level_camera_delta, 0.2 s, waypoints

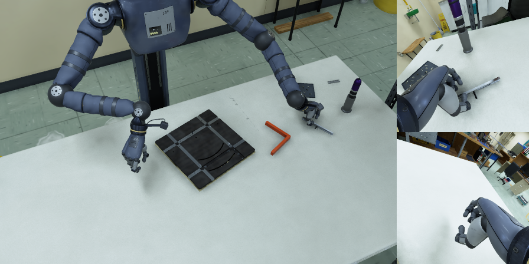R -217 1247 874, 10 99 -5, -39 -1 -92, 13, tips 17 27 106, 17 67 108, 6 43 74, -10 40 66, -21 39 59. L 532 1357 1199, 24 95 -19, -64 1 -77, 13, tips 17 -27 107, 17 -67 108, 6 -43 74, -9 -40 66, -21 -39 60. Base. Camera 1369, 0 77 64, 100 0 0

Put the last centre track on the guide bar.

R501500500500500499499t500500500i500500500m500500500r500500500l501500498 L500505501500499500501t500500500i500500500m500500499r500500500l500500500 B500500500
